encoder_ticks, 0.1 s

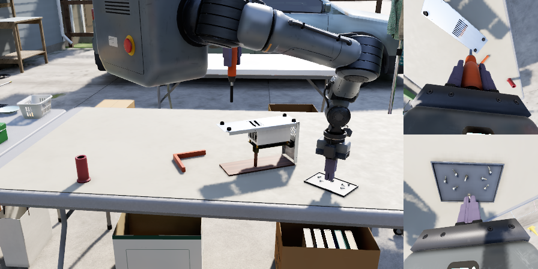R joints 72 30 -106 73 -65 -6 -65, 500 -229 45, -6 -2 -100, 32 -95 0, 2. L joints 126 28 -108 127 -70 24 -74, 361 100 389, 0 0 -100, -99 -13 0, 35. Torso joints 485. Base. Camera -522 -924 642, 55 75 -36, 80 -60 -2
2873,2390,842,2877,1304,1981,1303,2,3477,2362,818,3489,1248,2326,1202,35,485,0,0,2048

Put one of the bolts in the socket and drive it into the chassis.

2889,2464,855,3029,1362,1904,1297,0,3468,2307,834,3424,1241,2337,1271,25,485,0,0,2048
